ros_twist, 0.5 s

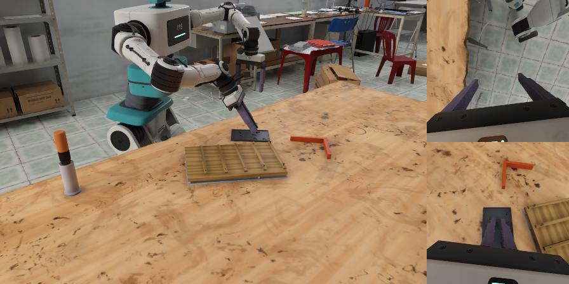R 497 -110 37, 55 6 -84, 11 -99 0, 14. L 376 299 62, 0 0 -100, -97 23 0, 116. Base. Camera 751 -1279 580, -30 84 -45, 94 34 0

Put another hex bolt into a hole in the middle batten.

right_twist: {linear: {x: -0.002, y: 0.001, z: -0.010}, angular: {x: 0.00, y: 0.00, z: 0.00}}
right_gripper: {position: 0.014}
left_twist: {linear: {x: 0.000, y: 0.000, z: 0.000}, angular: {x: 0.00, y: 0.00, z: 0.00}}
left_gripper: {position: 0.116}
cmd_vel: {linear: {x: 0.000, y: 0.000}, angular: {z: 0.000}}
